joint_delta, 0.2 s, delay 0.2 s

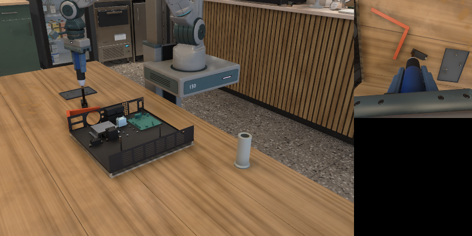R joints 67 35 -51 111 35 52 -61, -71 -448 931, 0 0 -100, -97 -25 0, 32. Torso joints 500. Base. Camera 1146 -868 1304, -72 54 -43, 59 81 0

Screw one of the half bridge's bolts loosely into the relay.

R497498499504500497501468 B500500500
